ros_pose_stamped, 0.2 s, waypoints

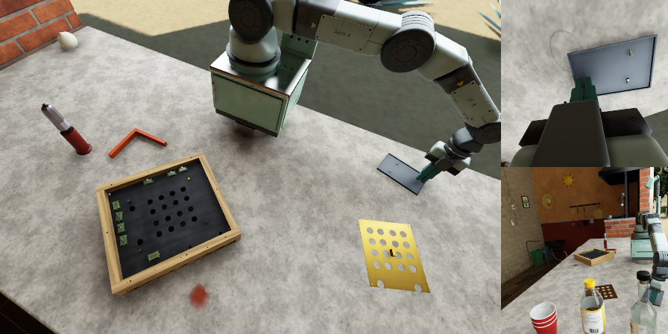R -17 618 26, 16 -5 -99, -31 -95 0, 6. Camera 604 231 644, -51 -19 -84, -44 89 6
pose: {position: {x: -0.0172, y: 0.6176, z: 0.0260}, orientation: {x: 0.984, y: -0.157, z: 0.086, w: 0.012}}
gripper: {position: 0.0059}

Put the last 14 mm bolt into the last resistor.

pose: {position: {x: -0.0110, y: 0.6006, z: 0.0280}, orientation: {x: 0.996, y: -0.007, z: 0.087, w: -0.001}}
gripper: {position: 0.0000}
